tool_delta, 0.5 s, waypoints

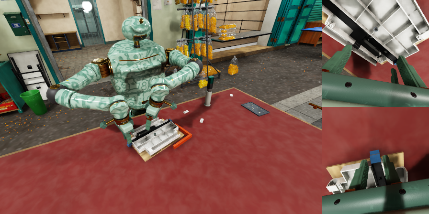R -196 541 531, 2 100 2, -62 0 78, 29. L -71 481 590, -25 97 9, -35 0 -94, 90. Base. Camera 598, -3 55 83, 100 5 0

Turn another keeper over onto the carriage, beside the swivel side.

R497499474500500500500 L500500500500500500500
